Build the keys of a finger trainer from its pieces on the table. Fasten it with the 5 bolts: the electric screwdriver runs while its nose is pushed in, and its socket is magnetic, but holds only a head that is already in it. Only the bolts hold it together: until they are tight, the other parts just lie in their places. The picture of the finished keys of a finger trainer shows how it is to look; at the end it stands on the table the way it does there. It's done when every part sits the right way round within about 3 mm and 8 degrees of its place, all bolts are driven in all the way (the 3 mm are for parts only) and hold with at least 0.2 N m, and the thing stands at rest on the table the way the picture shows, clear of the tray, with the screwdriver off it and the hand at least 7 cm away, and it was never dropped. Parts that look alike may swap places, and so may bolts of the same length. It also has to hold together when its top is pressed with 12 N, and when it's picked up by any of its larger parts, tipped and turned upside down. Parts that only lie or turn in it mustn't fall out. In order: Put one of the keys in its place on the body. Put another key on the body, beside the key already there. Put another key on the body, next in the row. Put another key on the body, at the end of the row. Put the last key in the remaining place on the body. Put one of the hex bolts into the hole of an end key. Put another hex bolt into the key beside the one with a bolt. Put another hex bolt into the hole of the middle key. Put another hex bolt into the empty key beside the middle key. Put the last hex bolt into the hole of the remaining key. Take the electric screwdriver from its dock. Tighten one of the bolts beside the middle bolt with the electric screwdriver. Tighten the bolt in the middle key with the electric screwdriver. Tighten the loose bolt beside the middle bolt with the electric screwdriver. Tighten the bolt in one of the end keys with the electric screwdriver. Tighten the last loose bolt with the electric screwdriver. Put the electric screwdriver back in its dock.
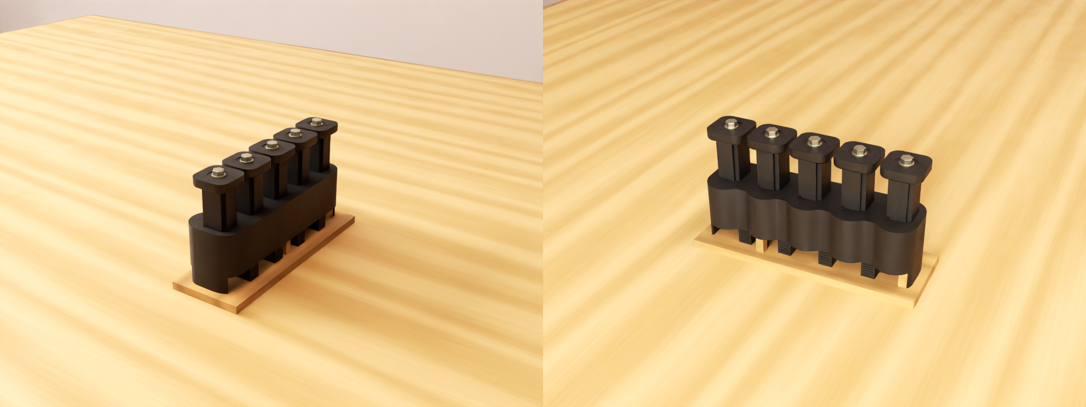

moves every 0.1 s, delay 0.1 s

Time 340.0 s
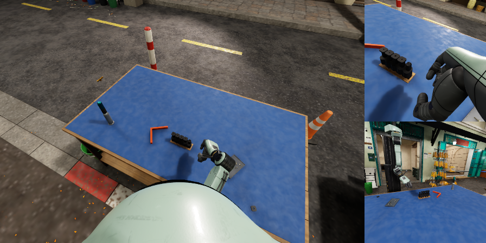C553 R527715353459591509524501597021t522528629i522585631m508552590r487548579e499667246

R538504464499496498500
R538504464499496498500
R537504463499496499500
R536504463499496499500
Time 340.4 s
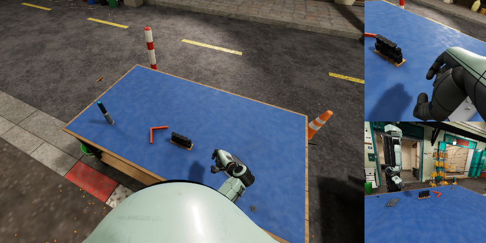C553 R545716335461592506517500599021t522528629i522585631m508552590r487548579e501667246

R536505465499495499500
R536506465499495499500
R537506465499496499500
R537507464499496498500
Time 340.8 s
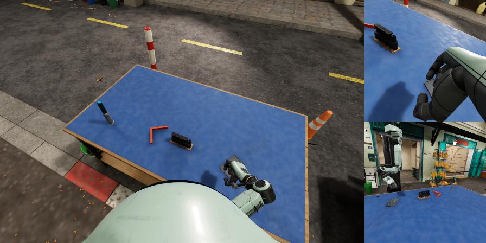C553 R559718321462592505511500599021t522528629i522585631m508552590r487548579e506667248

R537509464499496498500
R536511464499496499500
R536511465499496499500
R536512465499496498500
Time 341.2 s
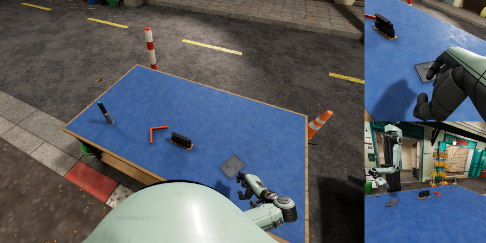C553 R575722306463593503506499600021t522528629i522585631m508552590r487548579e517665249

R535515465499496498500
R532519467499496499500
R528522469499496499500
R522524475499497498500
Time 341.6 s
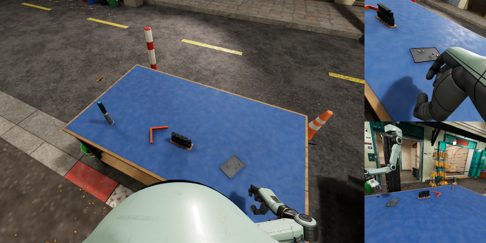C553 R590729291464593501500499600021t522528629i522585631m508552590r487548579e532661248

R516524484
R509521491499499499500
R505516496
R502509499
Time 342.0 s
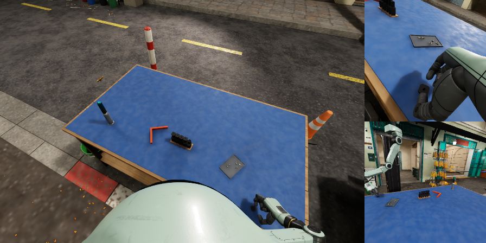C553 R598739283465594500497499600021t522528629i522585631m508552590r487548579e544656246

hold
hold
hold
hold
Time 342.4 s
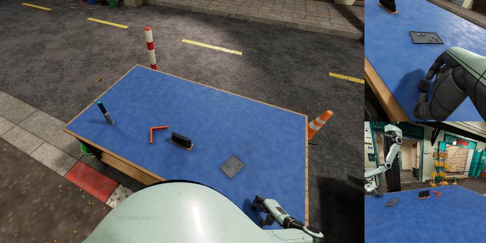C553 R598741282466594499497500600021t522528629i522585631m508552590r487548579e545655246

R500500500
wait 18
R500501501
R500505506
R500510511
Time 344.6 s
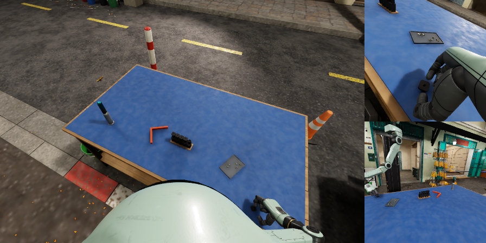C553 R598742282466594499497500600021t522528629i522585631m508552590r487548579e545655247

R501512511
R500511508
R500508504
R499505501
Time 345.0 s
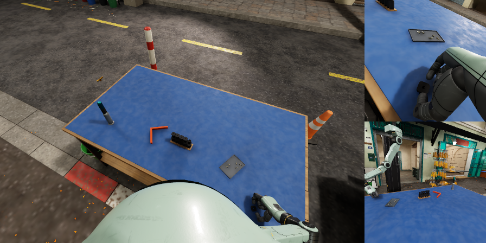C553 R598747287465594499497500600021t522528629i522585631m508552590r487548579e550652249

R500503500
R501502500
hold
hold
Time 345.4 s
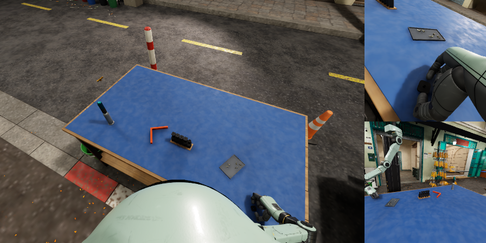C553 R599748287466594499497500600021t522528629i522585631m508552590r487548579e551652249

hold
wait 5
Rt500501500i500498500
Rt500505500i501495500
Rt500508500i501495500
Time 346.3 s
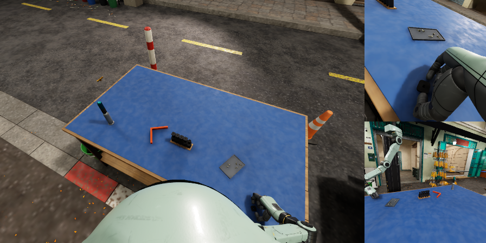C553 R599748287466594499497500600021t522528629i522584631m508552590r487548579e551652249

Rt500509500i501495500
Rt500503500i500495500
R500500500t500499500i500495500
Rt500495499i500499499
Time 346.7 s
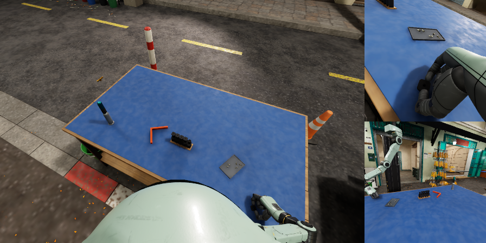C553 R599748287466594499497500600010t522536629i523578631m508552590r487548579e551652249

Rt500499498i500498498m500500497r500500498
Rt500501498m500499496r500500496
Rt501504499i501496499
Rt500503500m500500496r500500496
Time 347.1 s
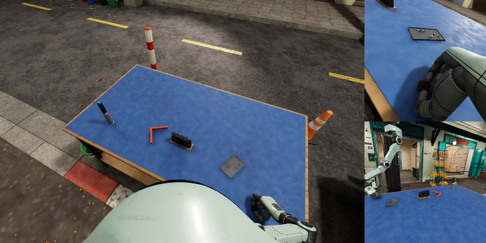C553 R599748287466594499497500600011t522533627i524576630m508552587r487548577e551652249

Rm500500496r500500497
Ri500496499m500500496r500500497
Rm500500496r500501497
Rm500500496r500501497
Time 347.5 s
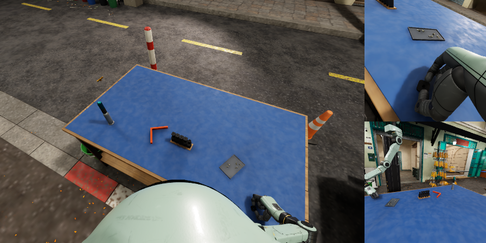C553 R599748287466594499497500600010t523535628i524576630m508552582r487548573e551652249

Rm500501497r500501497
Rm500501498r500501498
Rm500502498r500502498
hold
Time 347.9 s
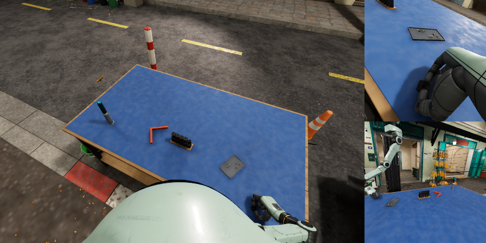C553 R599748287466594499497500600010t523535629i524576631m508553578r487550569e551652249

R500493501
R500482501
R496475505
R490473509500501500500
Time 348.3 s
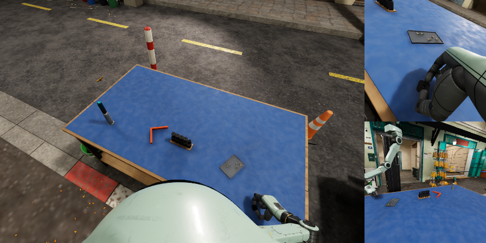C553 R599743287466594499497500600011t523535629i524576631m508554577r487551568e547654249

R487472514500502501500
R481473523499504502500
R475474531499505502500
R471476535500505502500
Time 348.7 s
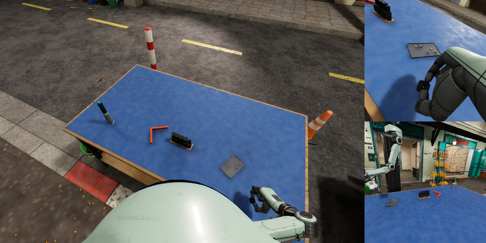C553 R590729297465594500502501600011t523535629i524576631m508554577r487551568e531661250

R470479536500505502500
R468484537500506502500
R466487538500506502500
R465489538500506502500
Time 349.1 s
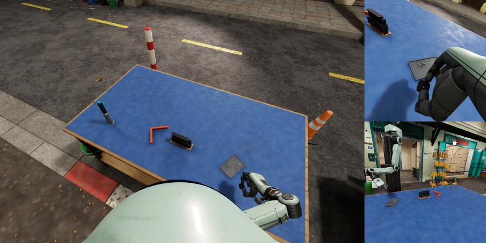C553 R578722311464593501510502600011t523535629i524576631m508554577r487551568e521664251

R465491539500506502500
R466493538500507502500
R466494537500507502500
R466495538501506502500
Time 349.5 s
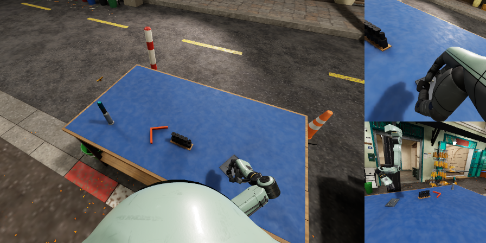C553 R561718330462592503520505598011t523535629i524576631m508554577r487551568e509666251

R466496539501506502500
R467498539500506502500
R468499539500507502500
R468500540500507501500
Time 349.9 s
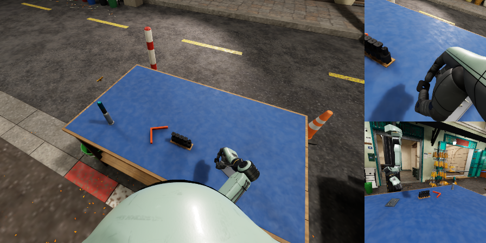C553 R548717345460591505527506596011t523535629i524576631m508554577r487551568e506666251

R466501540500506501500
R466502540501506501500i501496498
R467503540501507502500
R467504538500507502500
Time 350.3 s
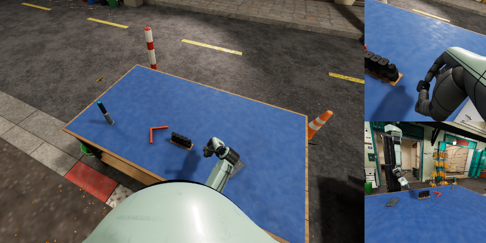C553 R531718365458590509537508592011t523535629i524575630m508554577r487551568e504666255

R469506535500506501500
R474508530500505501500
R481509523501504501500
R489509515
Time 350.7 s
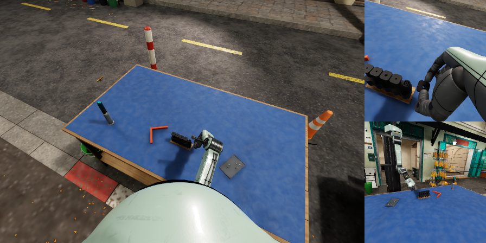C553 R520720377458590511543510590011t523535629i524575630m508554577r487551568e504665261

R494509508500501500500
hold
R500501501
hold
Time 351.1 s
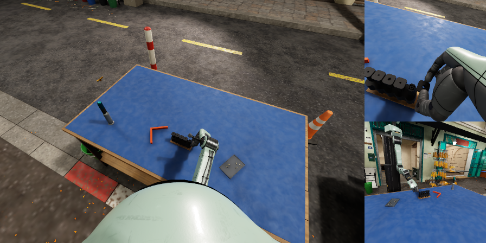C553 R518723380458590511545510589011t523535629i524575630m508554577r487551568e504665263

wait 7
Rt499502498
hold
hold
hold
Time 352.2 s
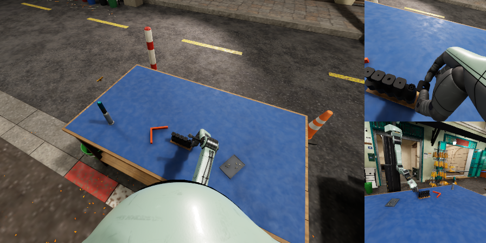C553 R518723380458590511545510589011t522535628i524576630m508554577r487551568e504665263

hold
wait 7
R497501502500500501500
R493502504500501502500
R491503506500501503500
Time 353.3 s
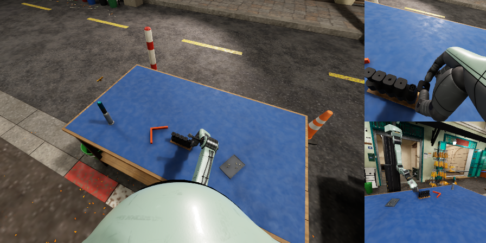C553 R517723381457589512545510589011t522535628i524576630m508554577r487551568e504665264

R491504506500500504500
R493505504500500503500
R494506503500500502500t500502499
R496505502
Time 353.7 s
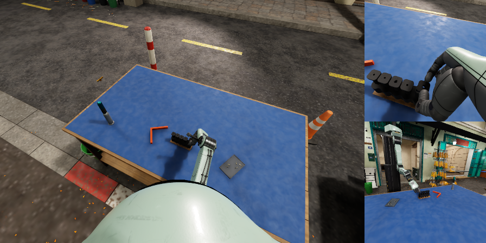C553 R513726383453587511545513589011t522535628i524576630m508554577r487551568e504664265

R497504500
R498503500
R499502500
R500501500
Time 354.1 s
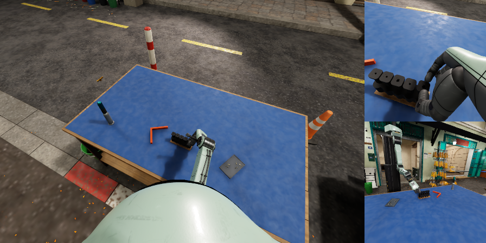C553 R512727383452587511545513589011t522535629i524576630m508554577r487551568e504664266

Rt500502498
hold
hold
hold
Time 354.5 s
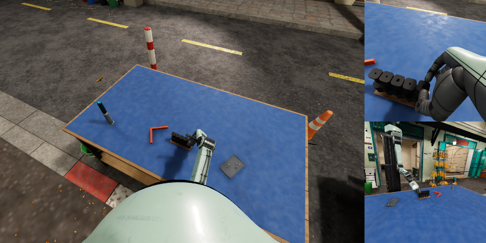C553 R512727383452587512545513589011t522535629i524576630m508554577r487551568e504664266

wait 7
Ri500496499
hold
hold
hold
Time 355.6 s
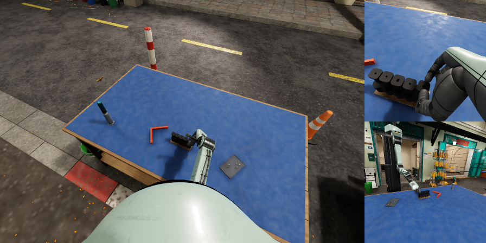C553 R512727383452587512545513589010t522535628i523576631m508554577r487551568e504664266

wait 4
Ri501495498
hold
hold
hold
R499500499501501500500
R499501499502502500500
R499501499
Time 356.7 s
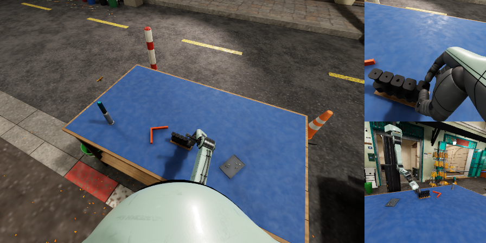C553 R512727383452587512545512588010t522535628i524576631m508554577r487551568e504664265

R499500499
R498500499
R497500499
R498500499501500498500t500501499
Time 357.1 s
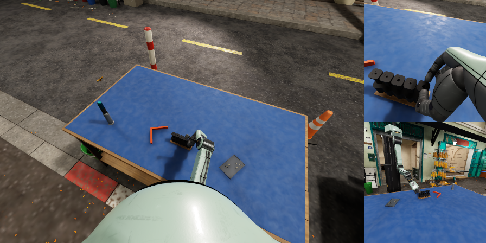C553 R511728383452587514546511588010t522535628i524576631m508554577r487551568e504665264

R499499500502500496500t500503499i501494498
R498499500502500495500
R498500500502500494500
R499501500502500494500t500504499
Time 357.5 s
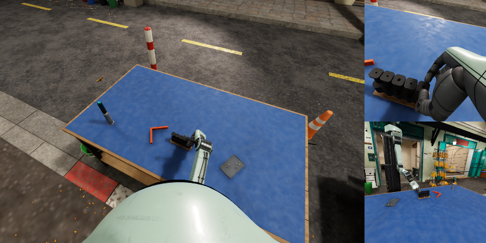C553 R511728383457589516547507588010t522535628i524574631m508554577r487551568e503665263

R499501499501500495500i501495498
R500501499501500497500
R500501500t500504498
hold
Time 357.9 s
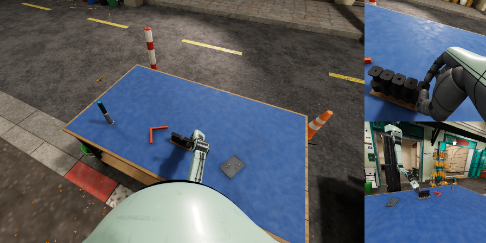C553 R511727383464591518547501588009t522535629i524574631m508554577r487551568e501665261

hold
hold
hold
hold
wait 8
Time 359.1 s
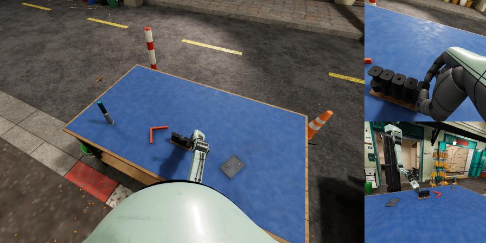C553 R511727383464591518547501588009t522536629i524574631m508554577r487551568e501665261

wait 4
R501501499500498500500
R502501499500497500500
R502501499
hold
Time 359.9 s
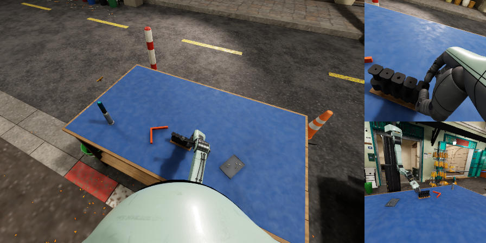C553 R511728382463591517545501589009t522536629i524574631m508554577r487551568e502665261

hold
hold
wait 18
Rt500503499
Rt500501500i500498500
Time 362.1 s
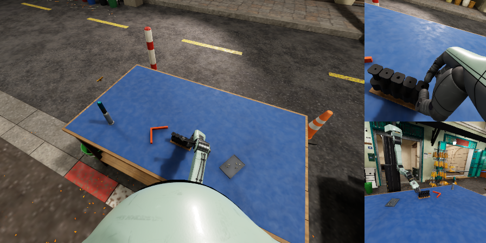C553 R511728382463591517545501589009t522536629i524574631m508554577r487551568e502665261

Rt500499500i500501500
hold
Rt500499500i500502500
Rt500498500i500502500
